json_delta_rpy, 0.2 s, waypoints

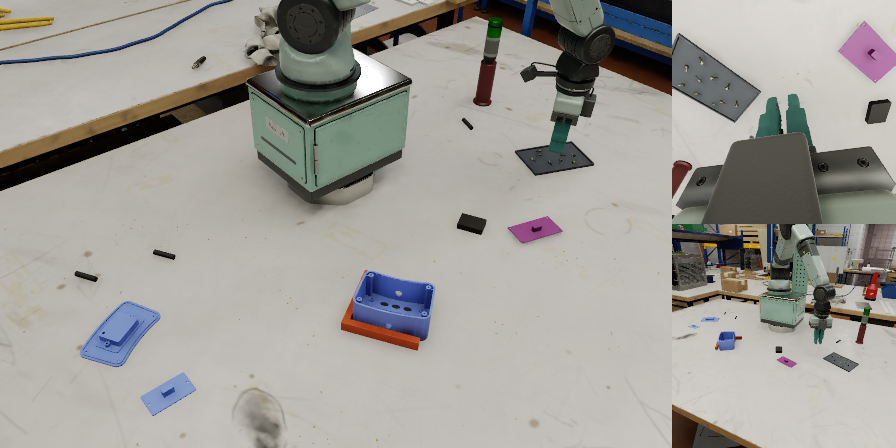R 321 329 120, 0 -1 -100, 47 -88 1, 11. Camera 875 -688 816, -59 48 -65, 63 78 0

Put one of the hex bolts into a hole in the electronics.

{"arm": {"position": {"x": -31.5, "y": 53.9, "z": 1.1}, "rotation": {"roll": 0.2, "pitch": 0.4, "yaw": -16.8}}}
